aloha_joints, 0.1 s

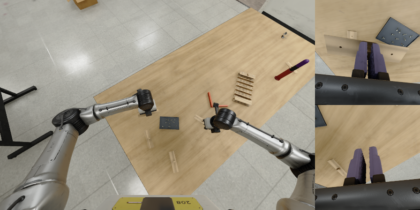R joints 25 62 -55 125 53 -85 56, 342 -298 951, 0 0 -100, 0 -100 0, 10. L joints 52 25 -78 105 56 -93 -90, 429 58 962, -1 0 -100, 26 -97 0, 7. Torso joints 488. Base. Head 0 69. Camera 216 0 1612, 37 0 -93, 0 -100 0
[0.912, 0.440, -1.367, 1.833, 0.977, -1.619, -1.568, 0.07, 0.428, 1.074, -0.955, 2.188, 0.930, -1.487, 0.976, 0.11, 0.488, 0.000, 0.000, 0.000, 0.000, 1.196]

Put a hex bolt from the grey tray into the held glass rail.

[0.913, 0.436, -1.367, 1.829, 0.977, -1.620, -1.568, 0.00, 0.429, 1.078, -0.954, 2.188, 0.932, -1.484, 0.972, 0.11, 0.488, -0.015, 0.021, 0.047, 0.001, 1.196]
